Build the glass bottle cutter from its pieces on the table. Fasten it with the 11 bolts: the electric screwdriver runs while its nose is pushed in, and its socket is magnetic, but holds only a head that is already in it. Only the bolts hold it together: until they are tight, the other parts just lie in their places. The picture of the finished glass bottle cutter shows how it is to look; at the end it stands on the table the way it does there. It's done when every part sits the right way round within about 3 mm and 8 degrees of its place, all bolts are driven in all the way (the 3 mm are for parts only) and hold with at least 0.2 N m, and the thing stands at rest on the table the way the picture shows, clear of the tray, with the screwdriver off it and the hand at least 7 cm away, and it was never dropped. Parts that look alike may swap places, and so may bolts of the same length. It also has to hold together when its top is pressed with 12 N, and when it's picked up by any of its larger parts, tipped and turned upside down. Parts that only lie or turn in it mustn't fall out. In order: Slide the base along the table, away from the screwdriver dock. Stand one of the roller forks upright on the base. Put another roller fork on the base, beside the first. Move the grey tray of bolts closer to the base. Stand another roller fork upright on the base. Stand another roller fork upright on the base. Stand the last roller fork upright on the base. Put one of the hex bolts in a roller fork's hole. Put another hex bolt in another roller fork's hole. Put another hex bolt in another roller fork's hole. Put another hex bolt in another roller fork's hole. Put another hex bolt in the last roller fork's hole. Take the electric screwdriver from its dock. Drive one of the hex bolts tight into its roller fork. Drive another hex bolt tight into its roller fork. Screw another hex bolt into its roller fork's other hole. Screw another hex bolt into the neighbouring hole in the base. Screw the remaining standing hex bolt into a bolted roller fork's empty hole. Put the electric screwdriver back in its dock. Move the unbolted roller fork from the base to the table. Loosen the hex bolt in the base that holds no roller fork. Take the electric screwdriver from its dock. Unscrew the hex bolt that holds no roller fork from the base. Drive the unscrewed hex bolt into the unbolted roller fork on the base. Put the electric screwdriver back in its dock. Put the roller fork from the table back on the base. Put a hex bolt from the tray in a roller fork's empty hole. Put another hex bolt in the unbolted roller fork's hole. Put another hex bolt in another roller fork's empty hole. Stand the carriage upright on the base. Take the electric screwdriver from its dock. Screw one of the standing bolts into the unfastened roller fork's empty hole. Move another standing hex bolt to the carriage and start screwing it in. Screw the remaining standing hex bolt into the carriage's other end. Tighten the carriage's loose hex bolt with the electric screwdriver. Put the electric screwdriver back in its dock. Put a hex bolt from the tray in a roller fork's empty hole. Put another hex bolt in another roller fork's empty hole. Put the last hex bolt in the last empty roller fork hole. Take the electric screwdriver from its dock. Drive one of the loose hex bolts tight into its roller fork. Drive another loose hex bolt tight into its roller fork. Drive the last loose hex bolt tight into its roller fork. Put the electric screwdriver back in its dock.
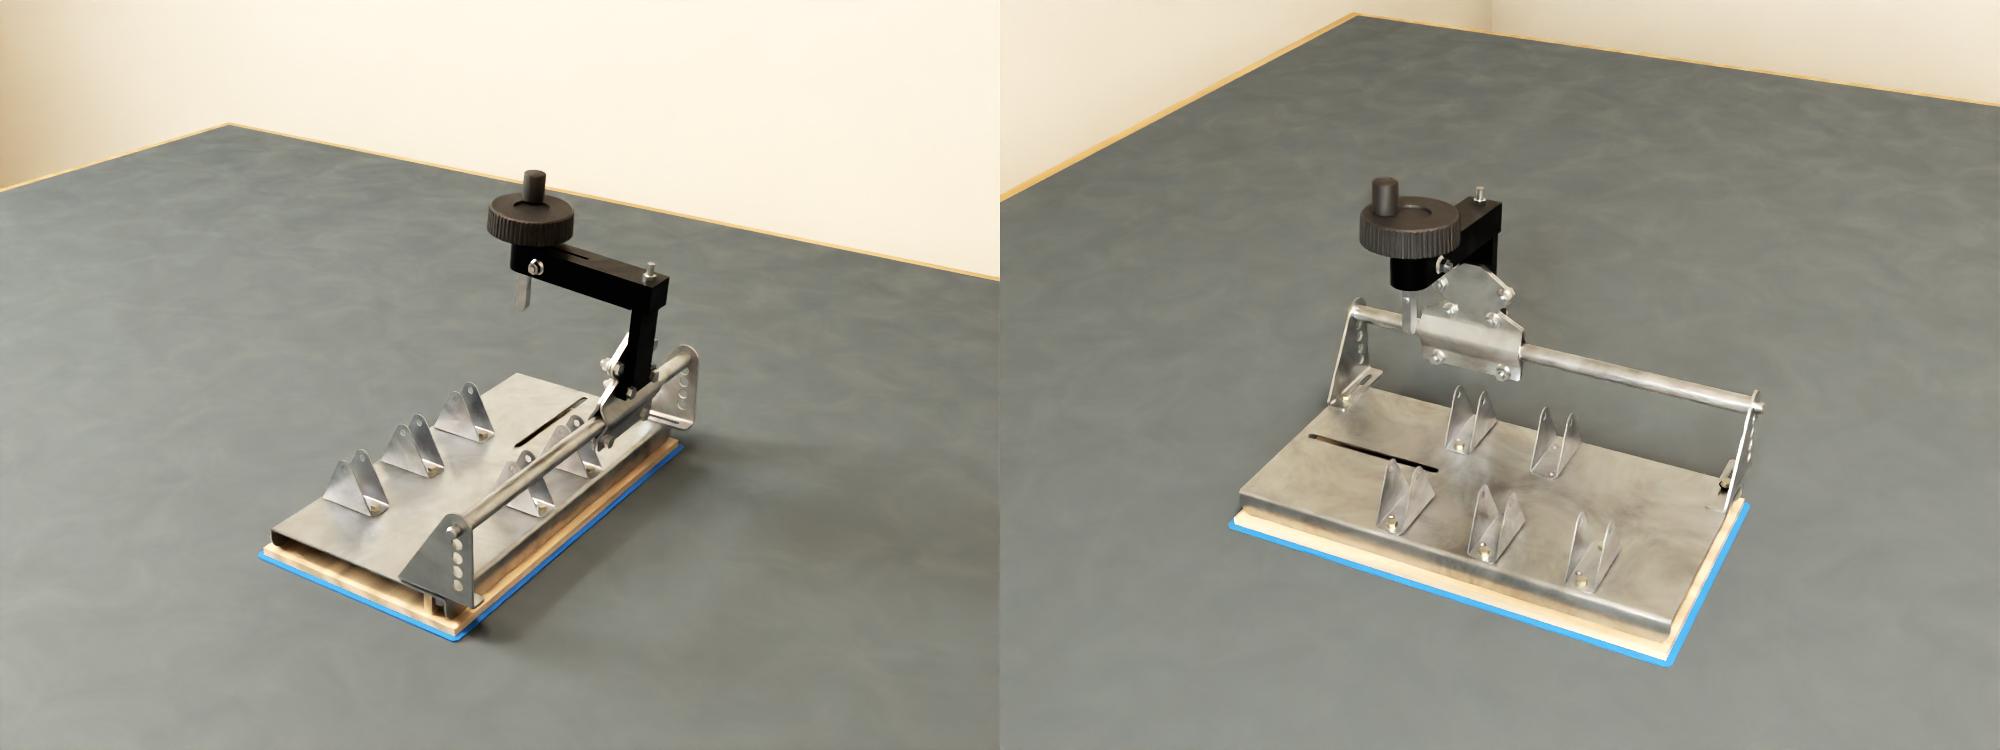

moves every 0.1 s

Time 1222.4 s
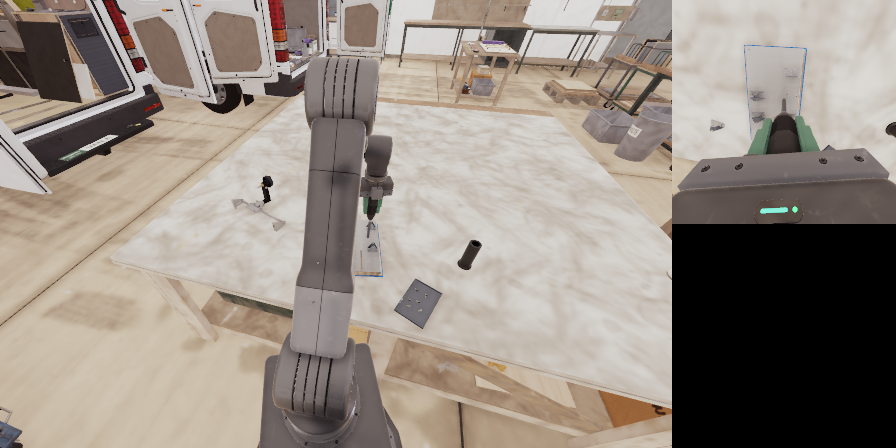C543 R530645419499600501600500509032e502532349

hold
hold
hold
hold
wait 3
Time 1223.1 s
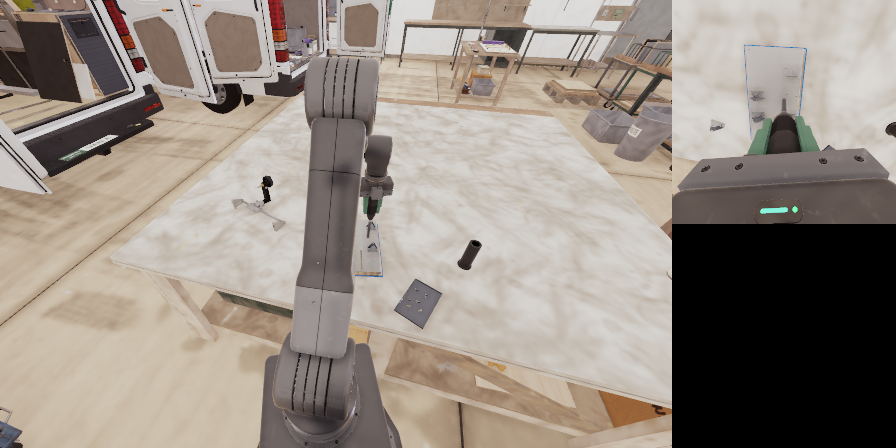C543 R530645419499600501600500509032e502532349

hold
hold
hold
hold
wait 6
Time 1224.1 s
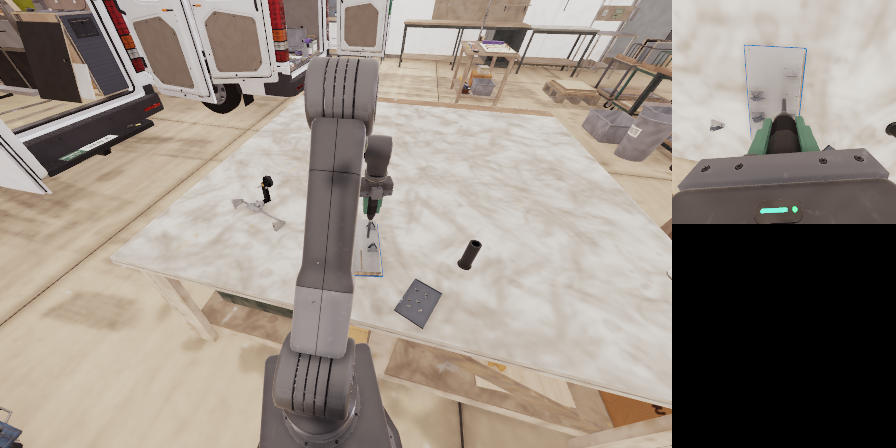C543 R530645419499600501600500509032e502532349

hold
hold
hold
hold
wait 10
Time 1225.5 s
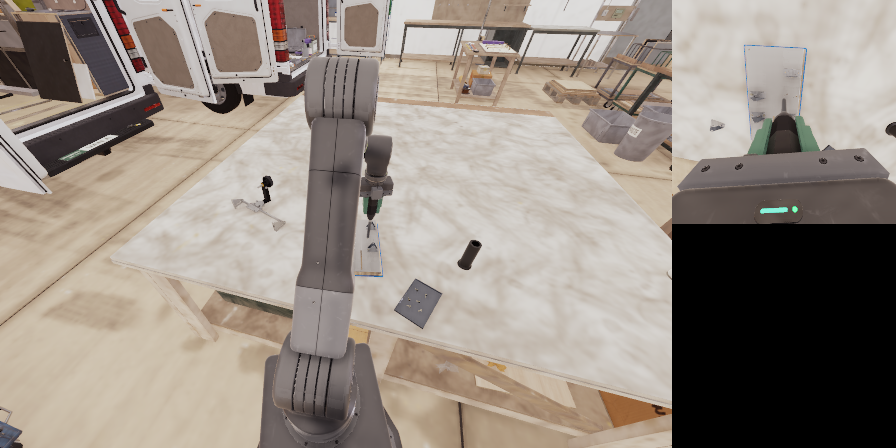C543 R530645419499600501600500509032e502532349

hold
hold
hold
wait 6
R499497499
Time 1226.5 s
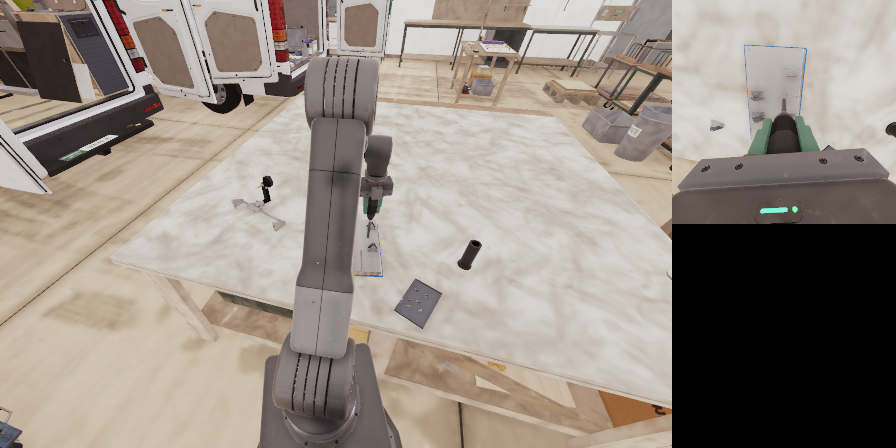C543 R530645419499600501600500509032e502532349

R499495498500498500500
R499492499500494499500
R500491500500488499500
R500490501500480500500
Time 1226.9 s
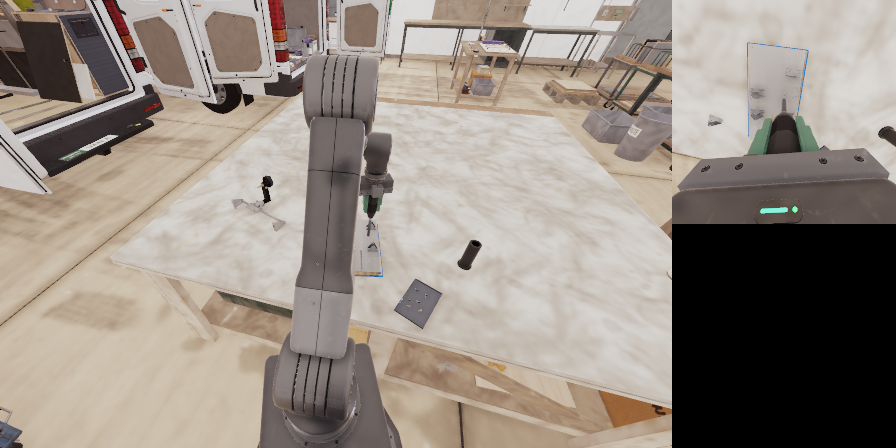C543 R529643419500600500598500518032e501531348

R500491502500472500500
R499492503500467500500
R499493503500465500500
R499492502501465500500
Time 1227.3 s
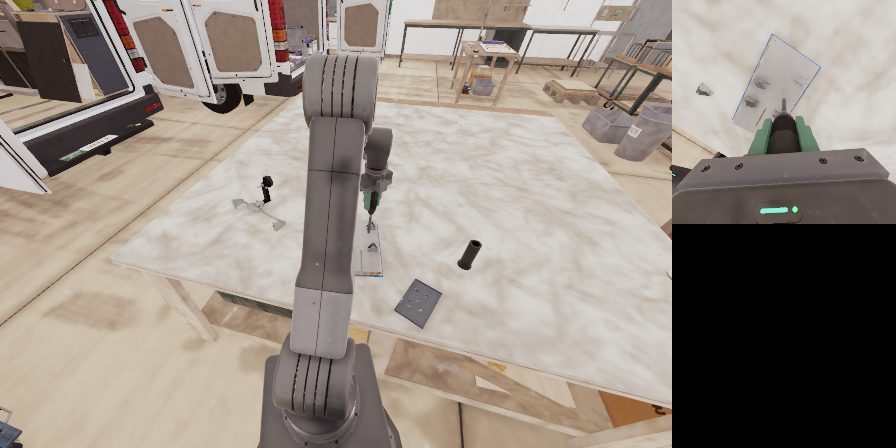C543 R530640420500600500580500560032e501531348

R499492501501465500500
R499492502500464500500
R500492503500464499500
R500492503500464499500
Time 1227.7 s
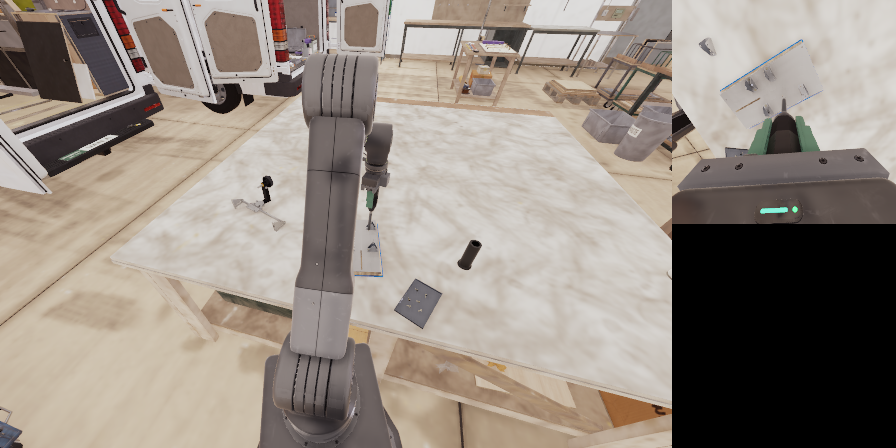C543 R529638421500600500545500589032e501530348

R499492502500465500500
R499493502500465500500
R500493502500464500500
R500494503500464500500
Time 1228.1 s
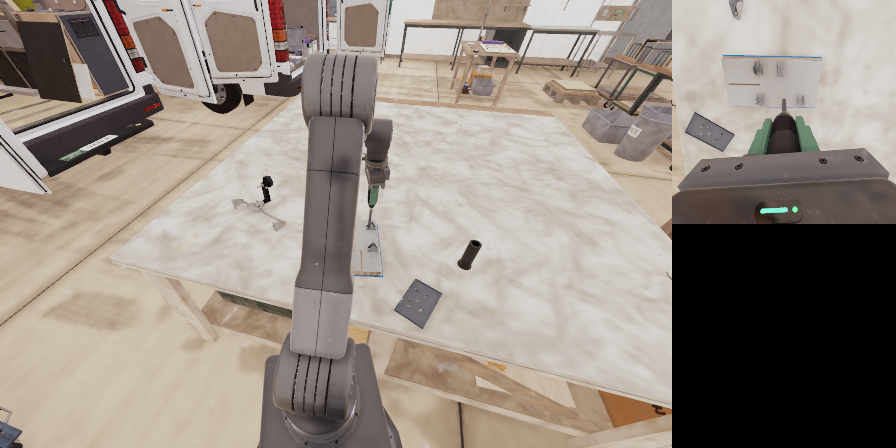C543 R530635423500600500488500599032e501530348

R500495504500464500500
R500497505500464499500
R500497505500464499500
R500498505500464500500
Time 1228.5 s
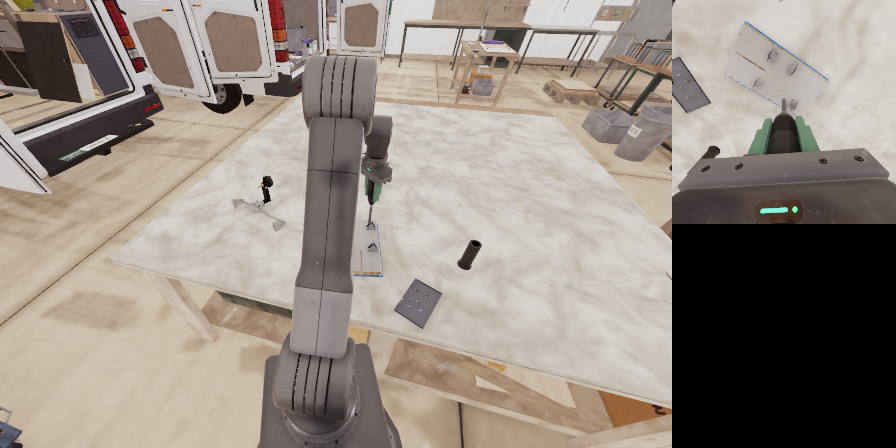C543 R530634425501600500444500583032e501531349

R500498505500464500500
R500498506501464500500
R499498506500464500500
R500499506500464500500
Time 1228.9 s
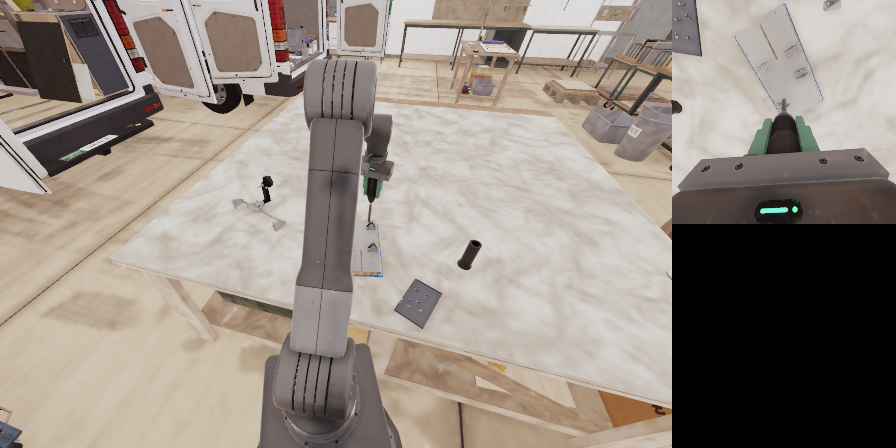C543 R530634428500600500407500537032e501533351

R499501505500464499500
R499502504500464499500
R499502504500464500500
R500503503500465500500
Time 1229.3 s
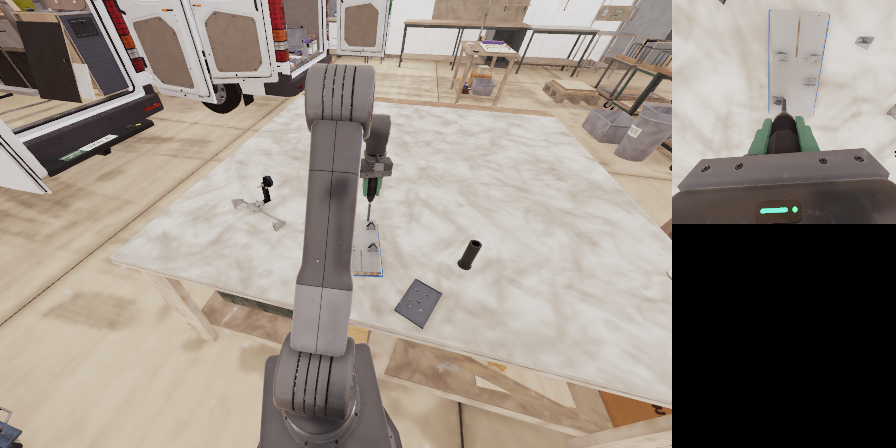C543 R530636431501600500401501484032e501534353

R501504503500465500500
R500505502500465500500
R500504502500465500500
R500503502500465500500
